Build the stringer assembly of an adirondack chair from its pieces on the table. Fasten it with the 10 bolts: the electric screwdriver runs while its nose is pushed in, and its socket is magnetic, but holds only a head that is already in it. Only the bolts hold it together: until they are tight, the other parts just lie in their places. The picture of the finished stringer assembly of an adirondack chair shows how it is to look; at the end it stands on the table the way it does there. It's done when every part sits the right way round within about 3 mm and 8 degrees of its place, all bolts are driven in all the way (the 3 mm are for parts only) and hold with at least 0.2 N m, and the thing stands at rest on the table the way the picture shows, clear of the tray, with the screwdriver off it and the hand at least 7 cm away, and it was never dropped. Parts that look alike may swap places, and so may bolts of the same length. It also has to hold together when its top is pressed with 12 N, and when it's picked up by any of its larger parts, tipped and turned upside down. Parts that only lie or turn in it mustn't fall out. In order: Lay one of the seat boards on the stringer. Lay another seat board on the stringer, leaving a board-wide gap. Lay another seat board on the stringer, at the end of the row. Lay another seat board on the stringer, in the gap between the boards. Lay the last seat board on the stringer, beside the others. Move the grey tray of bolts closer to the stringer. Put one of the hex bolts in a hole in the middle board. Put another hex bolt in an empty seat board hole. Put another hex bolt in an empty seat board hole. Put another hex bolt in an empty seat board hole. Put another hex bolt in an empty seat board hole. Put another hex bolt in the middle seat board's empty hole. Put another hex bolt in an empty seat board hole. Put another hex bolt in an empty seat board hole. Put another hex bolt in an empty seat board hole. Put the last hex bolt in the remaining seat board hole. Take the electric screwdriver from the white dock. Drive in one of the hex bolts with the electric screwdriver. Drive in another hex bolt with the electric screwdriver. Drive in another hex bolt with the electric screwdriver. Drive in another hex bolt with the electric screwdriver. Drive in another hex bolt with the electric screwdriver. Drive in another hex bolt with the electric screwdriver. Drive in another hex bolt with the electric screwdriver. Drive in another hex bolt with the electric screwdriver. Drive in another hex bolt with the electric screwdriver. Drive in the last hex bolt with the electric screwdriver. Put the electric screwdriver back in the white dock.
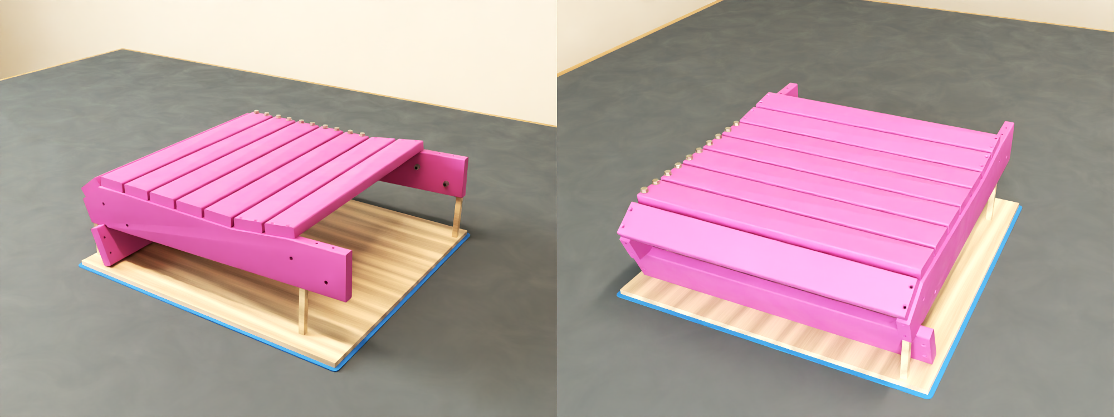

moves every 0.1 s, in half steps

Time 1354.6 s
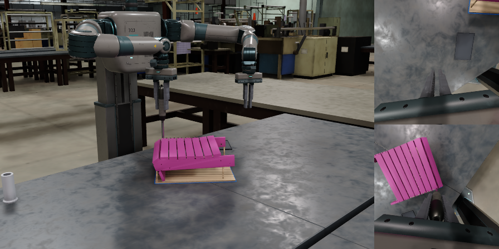C514 R473589668500600500410500543030e405517617 L577605745500600500403500477012e582516828

hold
R496506498
hold
hold
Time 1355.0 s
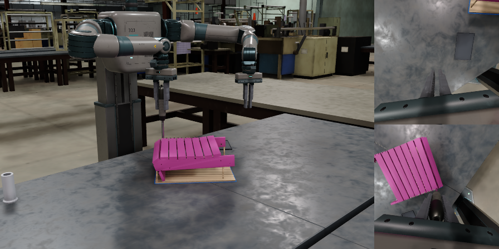C514 R473589668500600500410500543030e405517617 L577605745500600500403500477012e582516828

hold
hold
hold
R497504501
